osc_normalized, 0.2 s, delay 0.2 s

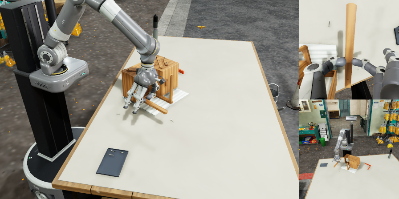R 625 23 126, -2 -5 -100, -25 -97 6, 14, tips 0 -20 158, 30 105 171, 0 17 160, -30 106 171. Base. Camera 1168 -934 855, -40 73 -55, 88 48 0

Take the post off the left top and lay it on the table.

[0.021, -0.051, -0.188, 0.000, 0.000, 0.000, 1.00, 0.000, 0.000, 0.000, 0.000, 0.000, 0.000, 0.000, 0.000, 0.000, 0.000, 0.000, 0.000, 0.000, 0.000, 0.000]
